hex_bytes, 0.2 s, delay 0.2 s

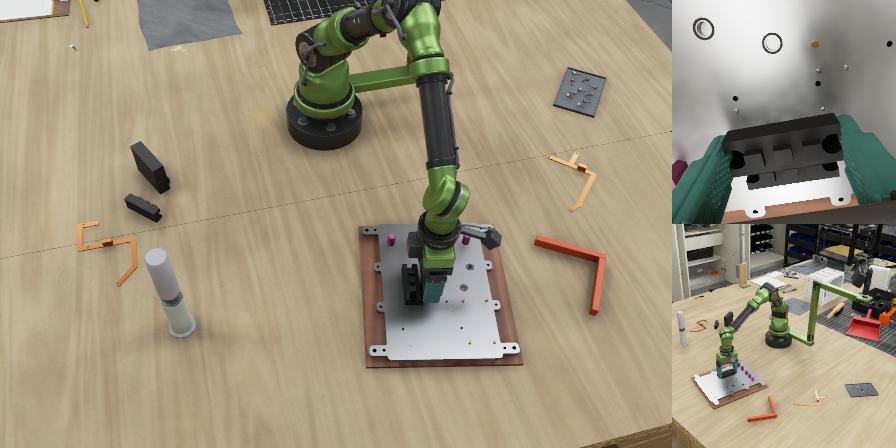R 171 979 630, 0 100 -1, 3 -1 -100, 77. Camera 1033, 0 79 61, 100 0 0

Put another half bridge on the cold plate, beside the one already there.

8008008008008008004AC
